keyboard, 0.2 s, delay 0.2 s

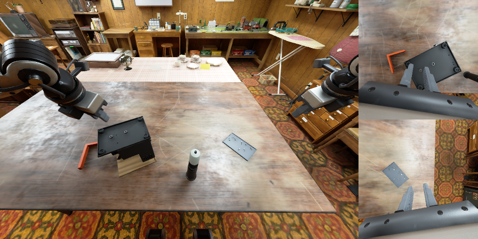R 423 279 306, 16 94 30, 95 -23 22, 27. L -263 279 284, -4 94 34, 96 13 -24, 27. Base. Head 0 46. Camera 564, 0 72 70, 100 0 0

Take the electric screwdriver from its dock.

R> a14 f23 w5 e2 j1 L> d26 r1 s8 k2 l1
